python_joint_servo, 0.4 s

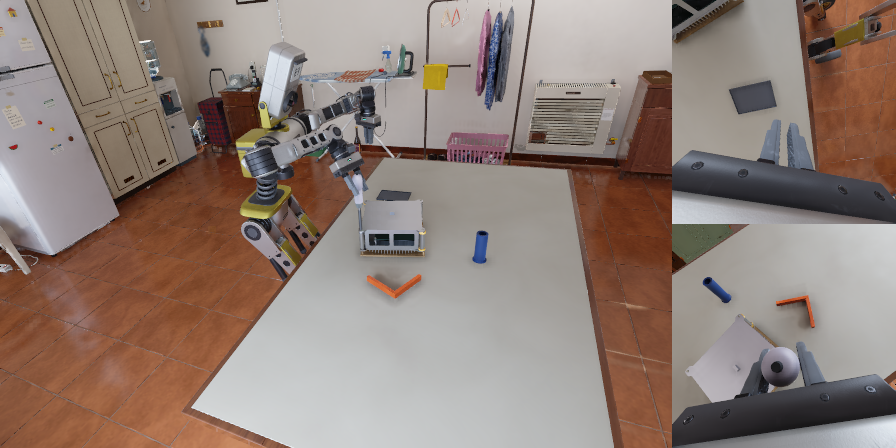R joints 126 55 -110 124 -103 91 -84, 448 -262 279, 50 -29 -81, -50 -86 0, 35. L joints 97 57 -71 116 -75 110 -58, 368 232 273, -1 0 -100, -87 50 0, 11. Torso joints 358. Base. Camera 768 -1410 873, -29 80 -52, 95 29 -9
right.servo_j([2.199, 0.954, -1.928, 2.163, -1.804, 1.583, -1.468])
right.gripper.move(0.035)
left.servo_j([1.689, 0.989, -1.247, 2.020, -1.317, 1.916, -1.006])
left.gripper.move(0.011)
torso.move(0.358)
base.move(0.000, 0.000, 0.000)

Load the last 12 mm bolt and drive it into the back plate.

right.servo_j([2.192, 0.958, -1.931, 2.164, -1.806, 1.574, -1.467])
right.gripper.move(0.015)
left.servo_j([1.689, 0.987, -1.248, 2.018, -1.318, 1.917, -1.007])
